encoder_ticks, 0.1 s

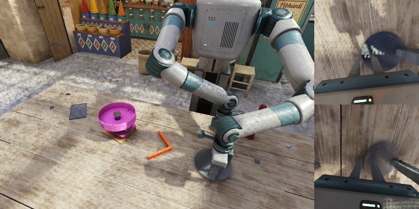R joints 77 0 -118 99 -125 71 23, 501 90 19, 27 0 -96, 96 0 27, 31. L joints 66 21 -88 79 -112 79 -30, 643 91 25, 0 0 -100, -100 0 0, 32. Torso joints 774. Base. Camera 1129 0 698, -77 -26 -59, -33 94 2
2927,2043,705,3176,628,2856,2312,31,2795,2282,1046,2949,774,2948,1710,32,774,0,0,2048

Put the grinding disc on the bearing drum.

2924,2042,704,3171,626,2854,2311,31,2795,2282,1046,2947,774,2948,1709,32,774,0,0,2048
